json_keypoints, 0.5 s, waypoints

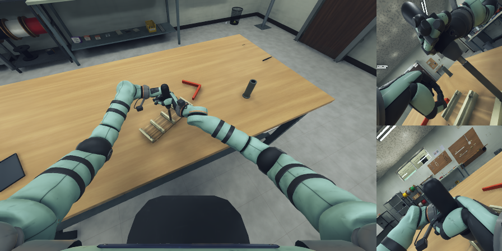R 546 141 175, 0 100 -9, 100 -1 -5, 0, tips 12 35 100, 18 33 102, 3 25 97. L 627 90 91, 14 -54 -83, -25 79 -56, 0, tips 15 -35 90, 16 -44 91, 5 -36 58. Base. Head 0 48. Camera 147 1 578, 55 0 -83, 0 -100 0
{"right": {"points": [545.6, 21.9, 185.7, 535.9, 141.4, 175.1, 555.9, 141.3, 174.0], "thumb": [11.7, 34.9, 100.4], "index": [17.7, 32.7, 101.6], "middle": [2.9, 25.2, 97.2]}, "left": {"points": [609.8, 154.4, 190.5, 624.2, 97.6, 85.3, 629.2, 81.8, 96.4], "thumb": [14.7, -34.8, 89.9], "index": [16.4, -44.0, 91.2], "middle": [4.9, -36.4, 57.7]}, "base": [0.0, 0.0, 0.000], "head": [0.001, 0.838]}

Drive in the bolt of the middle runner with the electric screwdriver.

{"right": {"points": [545.5, 22.1, 183.1, 535.9, 141.6, 171.8, 555.9, 141.4, 170.8], "thumb": [23.5, 53.4, 91.7], "index": [6.7, 11.7, 83.6], "middle": [2.3, 22.4, 94.9]}, "left": {"points": [609.6, 154.4, 190.7, 624.0, 97.5, 85.5, 629.0, 81.7, 96.6], "thumb": [15.4, -36.3, 88.9], "index": [16.6, -42.1, 90.1], "middle": [4.9, -36.4, 57.6]}}
